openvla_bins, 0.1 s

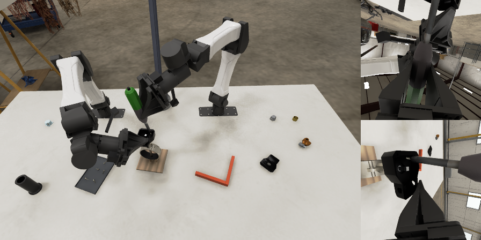R -122 68 644, 89 21 40, 43 -64 -63, 0. L -124 -21 593, -78 62 -9, 56 63 -53, 30. Camera 717, -3 -66 -75

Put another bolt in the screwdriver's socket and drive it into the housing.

128 128 128 128 128 128 0 128 128 128 128 128 128 69
